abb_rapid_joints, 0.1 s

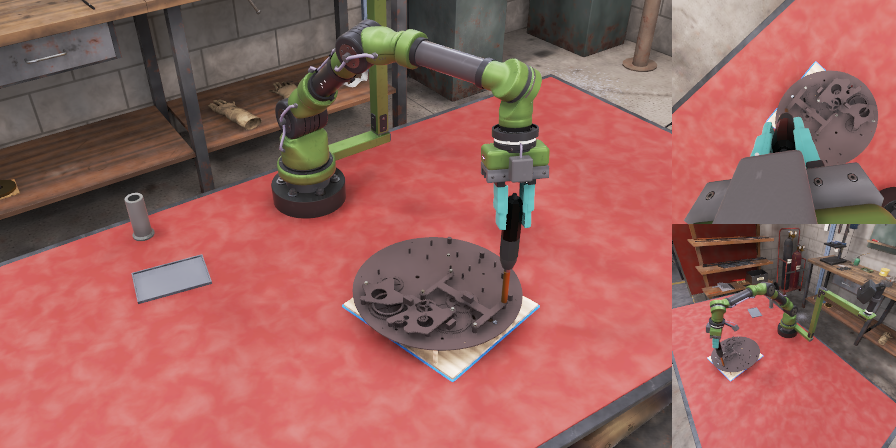R joints -5 41 14 52 -46 94 17, 565 90 239, 21 -10 -97, -46 -89 -1, 28. Camera 1238 -579 917, -72 37 -59, 50 87 -6
MoveAbsJ [-5.2,40.8,14.4,51.9,-46.5,94.0,16.7], vmax, fine, tool0;
g_MoveTo 28.4;

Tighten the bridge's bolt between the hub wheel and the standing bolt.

MoveAbsJ [-5.2,41.0,14.4,52.5,-46.3,93.3,17.1], vmax, fine, tool0;
g_MoveTo 0.0;
